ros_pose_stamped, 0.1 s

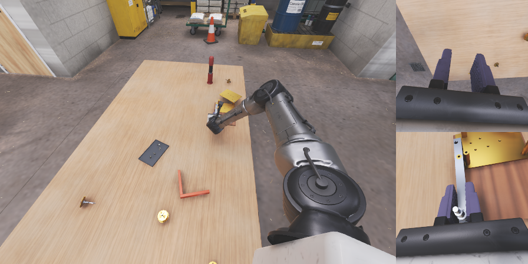R 396 -754 43, 28 -85 -45, -95 -31 0, 14. L 449 250 398, 0 0 -100, 3 -100 0, 32. Base. Head -65 50. Camera 193 -69 723, 28 -58 -77, -90 -43 0
right_pose: {position: {x: 0.3957, y: -0.7541, z: 0.0433}, orientation: {x: 0.688, y: -0.500, z: 0.426, w: 0.309}}
right_gripper: {position: 0.0138}
left_pose: {position: {x: 0.4490, y: 0.2503, z: 0.3978}, orientation: {x: -1.000, y: -0.016, z: 0.000, w: 0.002}}
left_gripper: {position: 0.0321}
base: {forward: 0.0000, left: 0.0000, turn_left: 0.000}
head: {pan: -1.126, tilt: 0.871}

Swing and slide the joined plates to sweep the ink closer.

right_pose: {position: {x: 0.3966, y: -0.7640, z: 0.0451}, orientation: {x: 0.686, y: -0.498, z: 0.430, w: 0.313}}
right_gripper: {position: 0.0000}
left_pose: {position: {x: 0.4492, y: 0.2494, z: 0.3976}, orientation: {x: -1.000, y: -0.016, z: 0.000, w: 0.001}}
